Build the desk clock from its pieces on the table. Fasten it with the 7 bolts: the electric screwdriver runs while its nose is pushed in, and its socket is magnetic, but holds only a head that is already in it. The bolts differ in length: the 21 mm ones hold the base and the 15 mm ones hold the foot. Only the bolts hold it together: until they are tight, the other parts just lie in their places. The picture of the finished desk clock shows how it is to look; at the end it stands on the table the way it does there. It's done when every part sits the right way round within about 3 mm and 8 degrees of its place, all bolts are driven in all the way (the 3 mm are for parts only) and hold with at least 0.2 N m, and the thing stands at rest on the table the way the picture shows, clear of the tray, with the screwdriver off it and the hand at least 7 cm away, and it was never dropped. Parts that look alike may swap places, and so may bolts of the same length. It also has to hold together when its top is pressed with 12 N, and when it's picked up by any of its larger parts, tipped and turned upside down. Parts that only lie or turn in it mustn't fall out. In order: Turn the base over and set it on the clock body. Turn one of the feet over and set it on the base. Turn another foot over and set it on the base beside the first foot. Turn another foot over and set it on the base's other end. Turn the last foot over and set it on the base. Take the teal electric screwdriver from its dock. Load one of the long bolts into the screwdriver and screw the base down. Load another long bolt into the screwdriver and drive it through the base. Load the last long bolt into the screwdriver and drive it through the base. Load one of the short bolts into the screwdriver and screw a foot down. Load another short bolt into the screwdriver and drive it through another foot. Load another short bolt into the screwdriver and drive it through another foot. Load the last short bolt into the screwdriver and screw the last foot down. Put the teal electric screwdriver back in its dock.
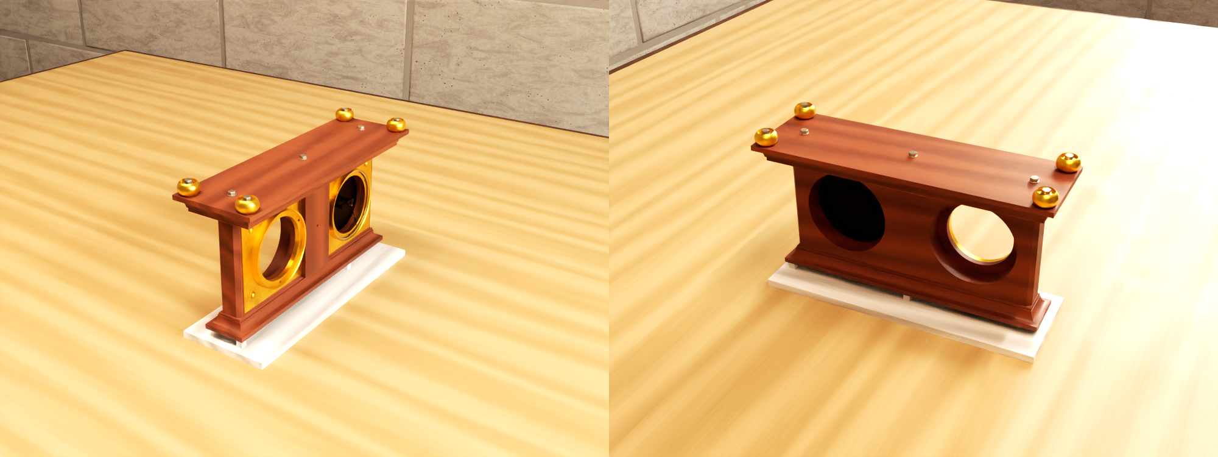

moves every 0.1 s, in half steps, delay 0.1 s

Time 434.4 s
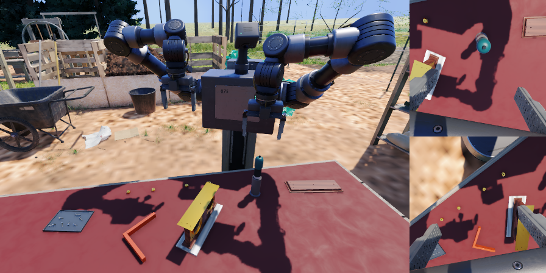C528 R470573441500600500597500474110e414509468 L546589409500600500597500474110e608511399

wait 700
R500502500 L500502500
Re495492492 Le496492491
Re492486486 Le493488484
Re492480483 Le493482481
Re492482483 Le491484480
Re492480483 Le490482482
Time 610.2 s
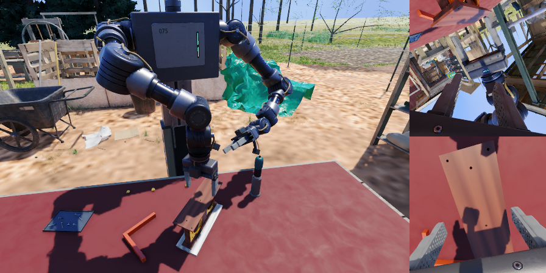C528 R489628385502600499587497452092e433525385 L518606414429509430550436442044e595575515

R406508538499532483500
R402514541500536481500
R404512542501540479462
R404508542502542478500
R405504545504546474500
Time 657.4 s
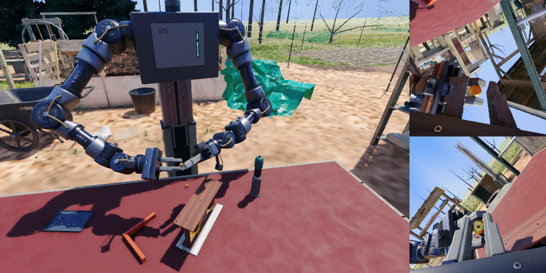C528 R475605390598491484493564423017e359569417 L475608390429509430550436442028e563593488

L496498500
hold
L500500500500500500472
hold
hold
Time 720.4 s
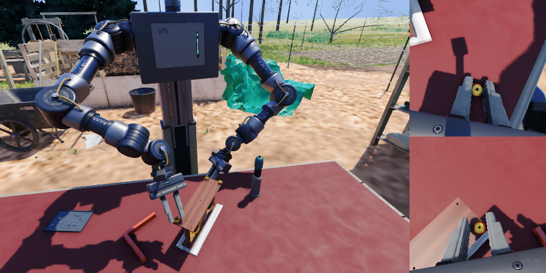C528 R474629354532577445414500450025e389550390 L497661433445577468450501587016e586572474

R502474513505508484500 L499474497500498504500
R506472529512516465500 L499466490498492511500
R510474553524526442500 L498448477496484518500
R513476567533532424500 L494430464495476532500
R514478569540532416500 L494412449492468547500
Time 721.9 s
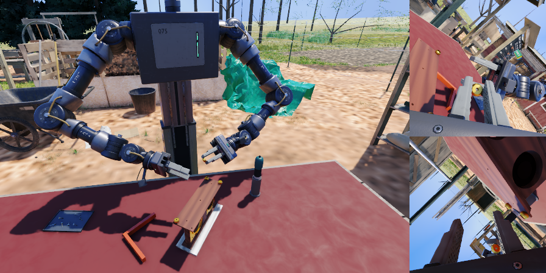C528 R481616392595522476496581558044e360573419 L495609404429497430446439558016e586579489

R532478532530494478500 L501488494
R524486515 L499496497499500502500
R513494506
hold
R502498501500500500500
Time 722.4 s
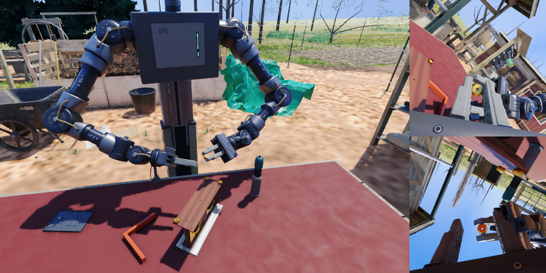C528 R488611399598509484507564576044e364577421 L496605402429491430450436558016e585580489

hold
hold
hold
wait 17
R500500500500500500485
R505498503
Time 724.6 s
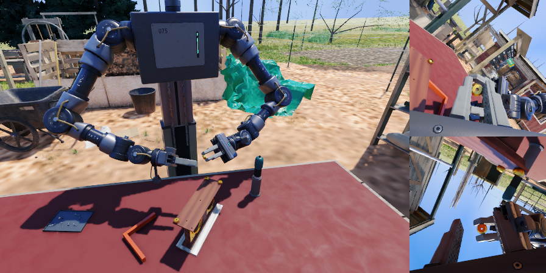C528 R488611400598509484507564577044e364577421 L495605402429491430450436558016e585580489

R511496505
R522490506
R528486508
R530486509
R525488509
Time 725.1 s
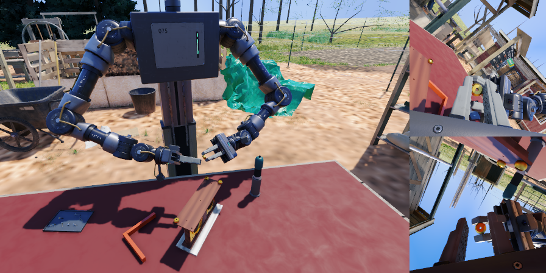C528 R493609401598509484507564577029e367578421 L495605402429491430450436558016e585580489

R517490506
R511494505
hold
R503498502
R502500501500500500471
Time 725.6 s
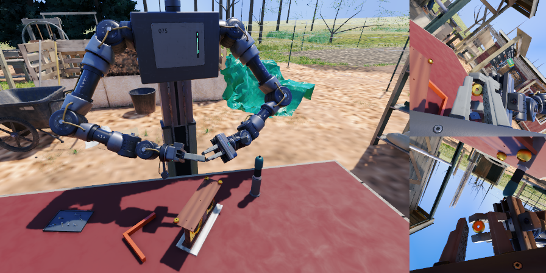C528 R495608402598509484507564577029e369579421 L495605402429491430450436558016e585580489

hold
R500500500
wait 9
L500500500500500500515
hold
hold
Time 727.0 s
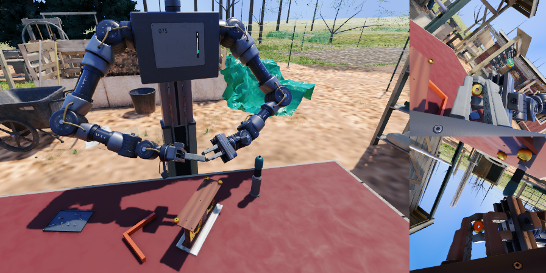C528 R496608402598509484507564577017e369579421 L495605402429491430450436558016e585580489

hold
hold
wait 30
R498500499 L502498501
R496502500 L506496501
R491504499 L512494503
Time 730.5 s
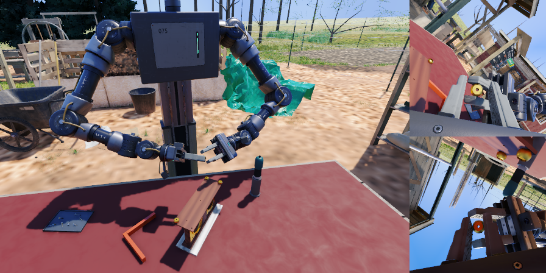C528 R495608402598509484507564577017e369579421 L496605402429492430450436558031e586579489

R486506496 L517492506
R483508494 L521488508
R481508493 L525486509
R481508493 L525486509501500498500
R482508491496500502500 L530490509501500494500
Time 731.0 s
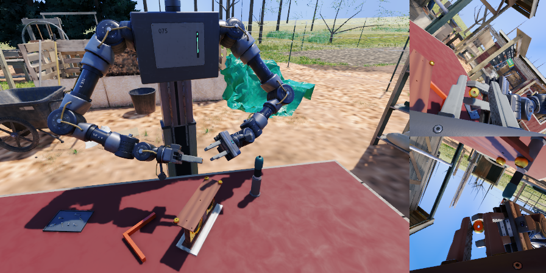C528 R492609401598509484507564577017e366578421 L500603404429492430450436558031e590576491

R481510486491502506500 L534492509502500482530
R479516469475504518500 L551496513505500458500
R478522451459506529500 L563498515510504434500
R482522437441508543500e499468464 L572504516514510417500
R485522432433506552500 L574508517515516411500
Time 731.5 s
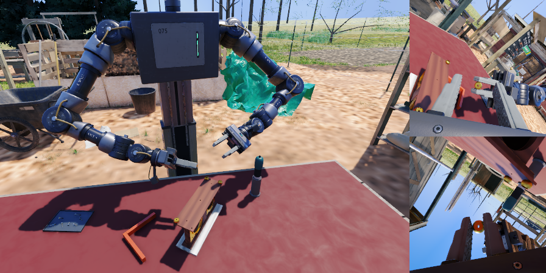C528 R487613394596519479499578562017e364574418 L512601406430518431432453556059e605559492

R490516428430502560500 L572510516517524407500
R495516429431498566500 L569508517522530408500
R499514433435492568500 L569508517524536411500e513384407
R499512436438488570500 L571510518526542415500
R497512440442482572500 L575510516531548418500
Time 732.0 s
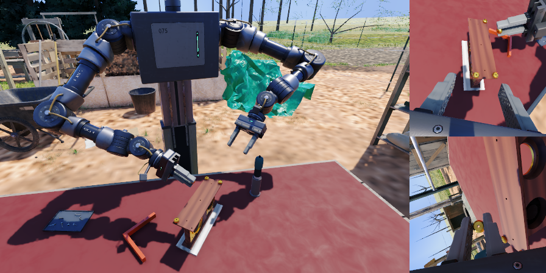C528 R485617377579547461453588510017e370566406 L529603411451573452428498570061e612532476

R496512439445478574500e558450440 L578512518538550423500
R496514439450474577500 L583514521542552427500
R494516433456474579500 L579518520542550436500
R494522433463472578500 L561528516535538454500
R495526436469470573500 L539532510526526469500
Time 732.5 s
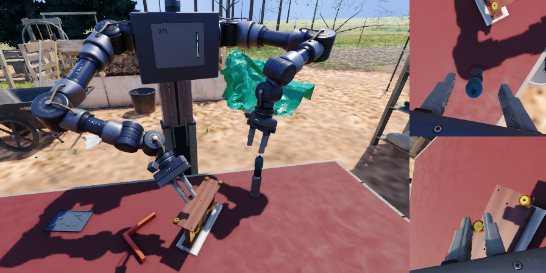C528 R484621362551569448414538466017e387553392 L547607415491599490466506594061e599516452

R496532453479476557500 L519526507
R494534471488484539500 L505514503
R497526489495492520500 L501504503501500498500
R499512497 L497500501
hold
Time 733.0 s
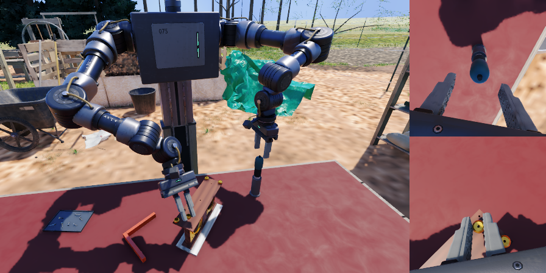C528 R484628353532577444414499449017e399550389 L551611416500600499474501597061e596517448

hold
hold
hold
R502500501
hold
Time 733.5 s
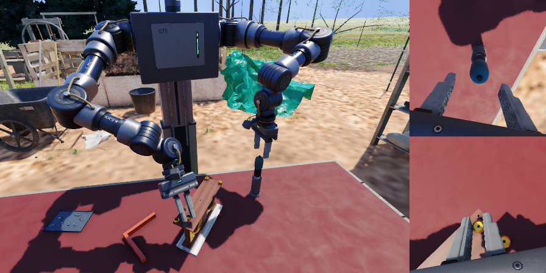C528 R484628353532577445414500450017e399550389 L551611416500600499474501596061e596517448

hold
hold
hold
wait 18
R500500496
R502502492
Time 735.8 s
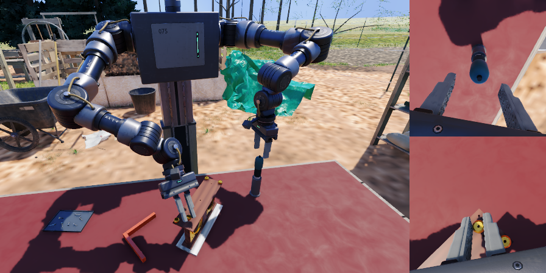C528 R484628353532577445414500450017e399550389 L551611416500600499474501596061e596517448

R505502489
R506504490
R505504489
R504504490
R504504490
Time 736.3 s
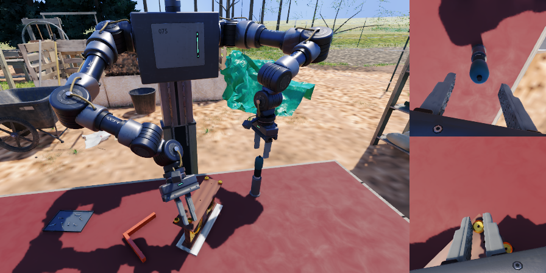C528 R485629350532577445414500449017e401551389 L551611416500600499474501596061e596517448

R504504490
R505506491
R503510495
R502510497
R500508500
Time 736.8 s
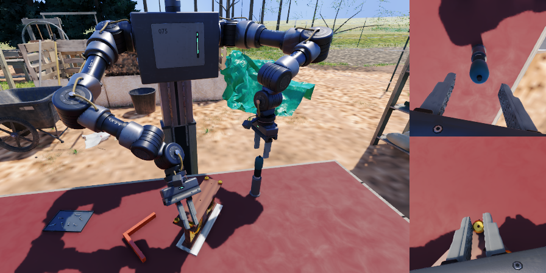C528 R486631348532577445414500450017e403551389 L551611416500600499474501596061e596517448

R500506500
R500506500
R500504500
R500504500
R500506500
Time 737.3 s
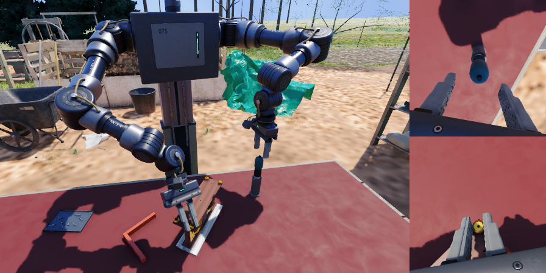C528 R486632348532577445414500450017e403552389 L551611416500600499474501596061e596517448

R498506499
R500500500
hold
R500500500
hold
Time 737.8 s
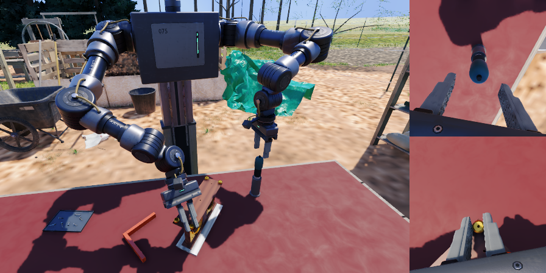C528 R486633348532577445414500450017e403552389 L551611416500600499474501596061e596517448

hold
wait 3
R499500502500500500515
R499500502500500500508
hold
R500500500
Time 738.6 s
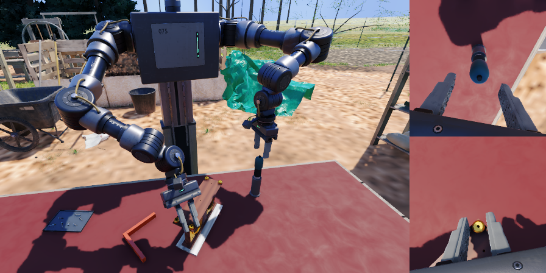C528 R486633348532577445414500450025e403552389 L551611416500600499474501596061e596517448

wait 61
L500502500500500500492
L499512502
L498526503
L498542503
L498552503
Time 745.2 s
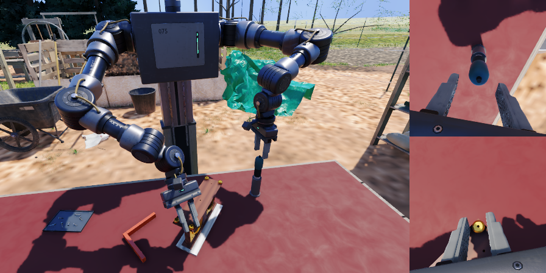C528 R486633348532577445414500450025e403552389 L551614417501600499474501596053e595520447

L498560503
L499564502
L497564501
L498556499
L500546500
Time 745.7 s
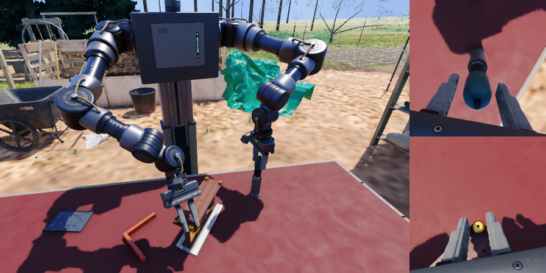C528 R486633348532577445414500450025e403552389 L550629417500600500474500596053e592530447

L500532500
L502520501
L500510500
L500504500
hold
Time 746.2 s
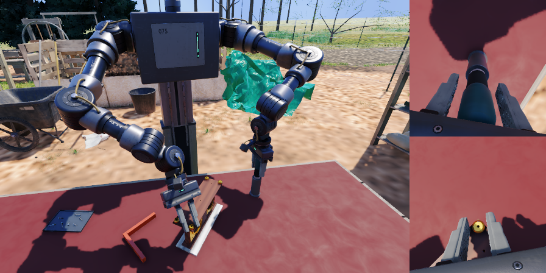C528 R486633348532577445414500450025e403552389 L550635417500600499474501596053e591534448

L500500500500500500460
L500500500500500500460
L500500500500500500460
L500500500500500500460
L500500500500500500490
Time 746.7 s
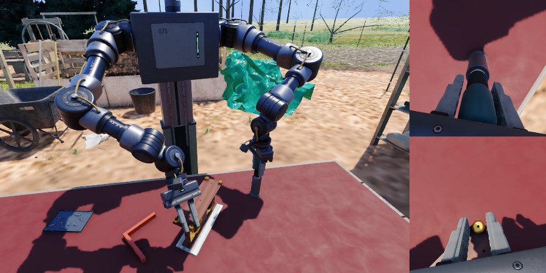C528 R486633348532577445414500450025e403552389 L550636417500600499474501596034e591534448

L500500500500500500490
L500500500500500500490
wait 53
L500498500
R500496500 L500490500
R500492500 L500478500
R500486500 L500460500
R498480499 L500444500
R498478499 L497436501
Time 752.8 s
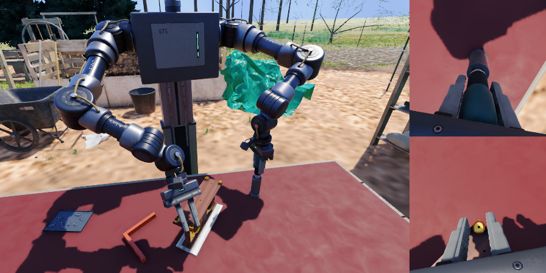C528 R486631348532577445414500450025e402551389 L550631417500600499474501597034e593530448

R499478502 L497432498
R495480504501498503500 L497434501
R488474504502498504500 L500434500
R469468512504492509500 L500434500
R449462522507486516500 L500434500500502500500e503440495
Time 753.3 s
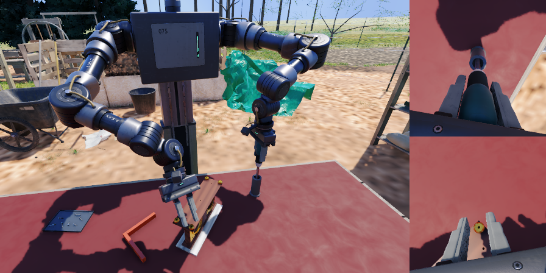C528 R484625348531578446414499449025e399547387 L550615416500600499474501596034e595519448

R426466537513478524500 L494430499500512500500e496424488
R412474544516474531500 L483424494500528500500
R399478546520468536500 L468414487500552500500e478422479
R397482545523464535500 L458412481500568500500e463410473
R396482544526460535500 L459420479500564500500
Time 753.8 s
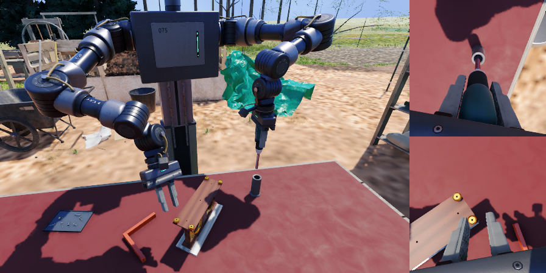C528 R465618357522589461429488431025e388535384 L546597415500600499497501600034e592500444

R395488548528458534500 L469444486501544498500
R395482548529458532500 L479464492500524500500
R398480548528460527500e458452500 L490482496500510500500
R401478547526464523500e455446501
R403478546525468520500e458444503
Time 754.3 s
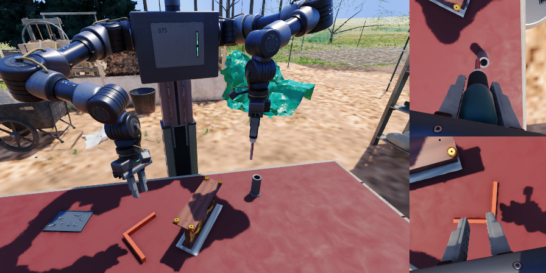C528 R440614368508599487459491409025e377524384 L540586412500600499525501597034e588493441

R420480538519476514500e467450503 L500498500500500500500
R444484526514484508500 L498496499e498492499
R464492516509490505500
R483494508
R492500505
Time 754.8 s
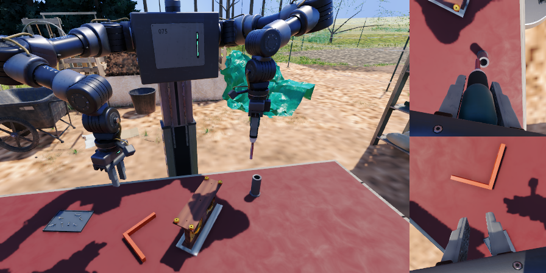C528 R425610375500600499474499403025e371516385 L540586412500600499525501597034e587493441

hold
hold
hold
hold
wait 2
R497498501 L498498499500502500500 B500500494
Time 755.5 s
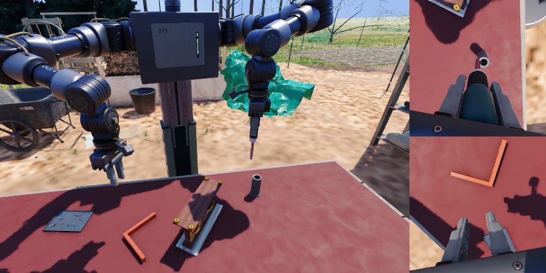C528 R425610376500600500474500403025e371516385 L540586412500600499525501597034e587493441

R483498504500504500500 L489498491500504500500 B500500480
R460500511500508500500 L469498478500508500500 B500500462
R436502520500512500500 L447498468500512500500 B500500447
R426504525501514498500 L437496466501514498500 B500500437
R434502527501514498500 L442496472498514499500 B500500431
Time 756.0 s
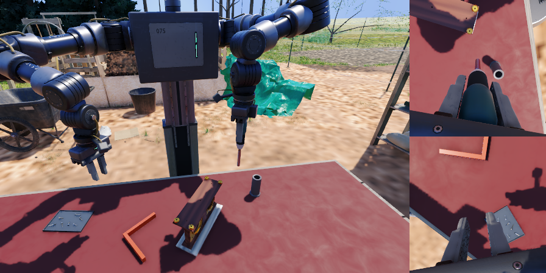C528 R397610386499600500455500411025e345516405 L518586397500600500545500589034e568493420

R458500523498510499500 L460496485498510499500 B500500432
B500500437
R511496502499498502500 L511498505500498500500 B500500447
R529496483502494501500 L532500508499494502500 B500500463
R545498464502490501500 L552500511501490503500 B500500482
